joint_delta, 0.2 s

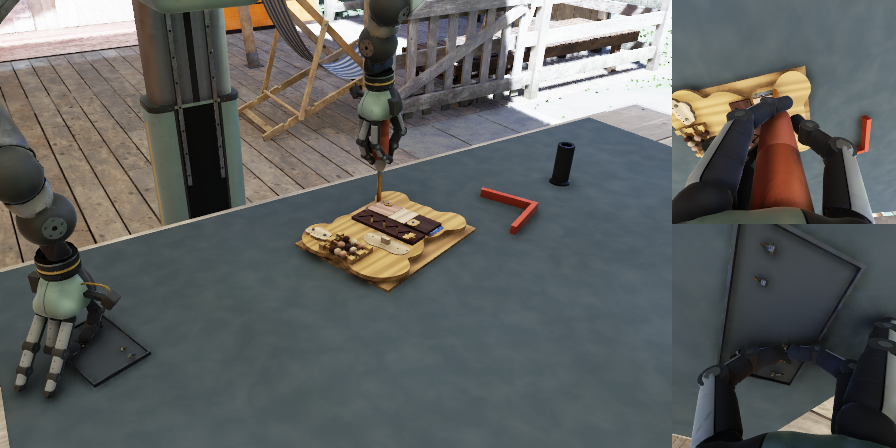R joints 44 50 -68 68 -64 -20 145, 499 -418 1, 1 -1 -100, 67 -74 1, 6, tips 0 -13 127, 23 100 132, 0 11 129, -23 102 129. L joints 77 50 -106 123 -77 -23 72, 370 251 137, 1 9 -100, 0 100 9, 27, tips 0 15 144, 23 0 146, 0 -30 146, -23 -1 146. Torso joints 842. Base. Camera 1332 -453 644, -74 45 -50, 52 85 0

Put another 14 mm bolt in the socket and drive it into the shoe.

R500491497483502505491498t500501501i500501499m500498500r500497503 L498498499494501502495485t500483492i500499500m500527491r500500500 T499 B500500500
